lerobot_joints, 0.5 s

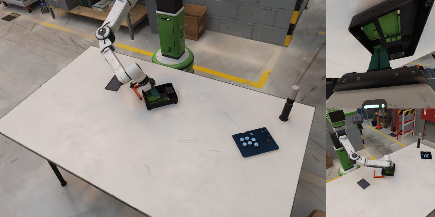R joints 9 66 -97 66 -82 64 106, 750 357 840, -26 38 -89, -82 -57 0, 6. Torso joints 464. Base. Camera 1654 1030 1897, -56 -40 -73, -49 86 -9
{"j1.pos": 9.3, "j2.pos": 66.4, "j3.pos": -97.1, "j4.pos": 65.9, "j5.pos": -82.3, "j6.pos": 64.4, "j7.pos": 106.4, "grip.pos": 7, "t1.pos": 463.6, "forward.pos": 0.0, "left.pos": 0.0, "turn_left.pos": 0.0}

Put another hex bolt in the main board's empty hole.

{"j1.pos": 8.8, "j2.pos": 65.0, "j3.pos": -97.5, "j4.pos": 63.8, "j5.pos": -82.6, "j6.pos": 63.5, "j7.pos": 104.7, "grip.pos": 4, "t1.pos": 463.6, "forward.pos": 0.0, "left.pos": 0.0, "turn_left.pos": 0.0}
